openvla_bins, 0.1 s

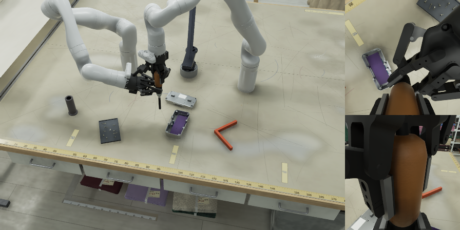R -72 -126 1652, 94 19 27, 5 72 -69, 30. L -64 -168 1609, 1 69 72, -74 -48 47, 36. Camera 1328, -1 -69 -72

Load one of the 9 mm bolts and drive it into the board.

128 128 128 128 128 128 185 128 128 128 128 128 128 1
